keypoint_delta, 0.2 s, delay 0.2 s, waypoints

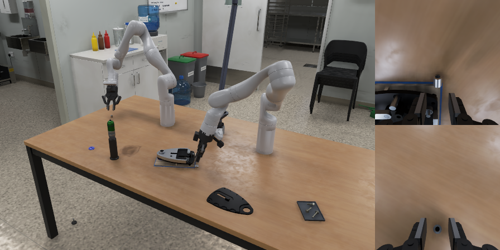R -520 769 1981, -2 82 -57, -100 0 4, 28. L 54 777 1336, -29 96 2, -8 0 -100, 28. Camera 844, 0 42 91, 100 0 0

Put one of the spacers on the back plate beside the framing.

R500500500500499501500500501 L527521498461484503461484503
